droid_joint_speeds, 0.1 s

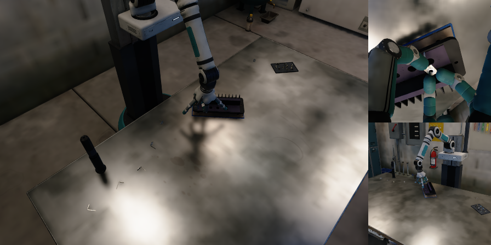R joints 12 55 90 7 46 -159, 578 -85 74, -18 13 -98, -77 60 22, 17, tips 0 -16 133, 103 -33 137, 10 14 132, -10 13 132, -107 -35 134. Torso joints 755. Base. Camera 1128 -772 973, -46 46 -76, 71 70 -1

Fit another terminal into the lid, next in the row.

[-0.34, -0.40, 0.42, -0.30, -0.48, 0.77, 0.98, 0.000, 0.000, 0.000, 0.000, 0.000, 0.000, 0.000, 0.000, 0.000, 0.000, 0.000, 0.000, 0.000, 0.000, 0.000, -0.001, 0.000, 0.000, 0.00]
